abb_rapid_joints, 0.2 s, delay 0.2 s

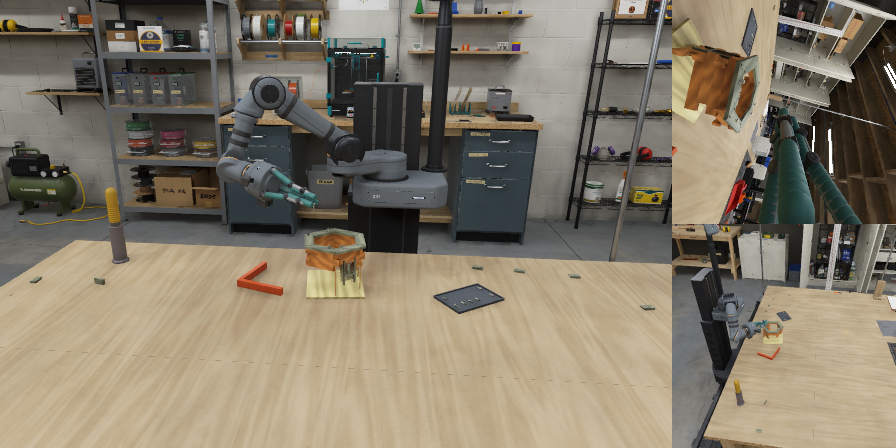R joints 55 12 46 114 15 114 11, 431 -191 217, 49 85 -16, -68 50 54, 8. Torso joints 681. Base. Camera 1677 -6 595, -94 -9 -33, -10 100 0
MoveAbsJ [54.8,12.0,46.2,114.1,15.0,113.5,11.3], vmax, fine, tool0;
g_MoveTo 8.1;
Set_torso [681.1];
Set_base [0.0,0.0,0.0];

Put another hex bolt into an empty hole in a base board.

MoveAbsJ [55.2,11.5,51.8,112.8,15.1,114.7,7.2], vmax, fine, tool0;
g_MoveTo 4.2;
Set_base [0.0,0.1,0.0];
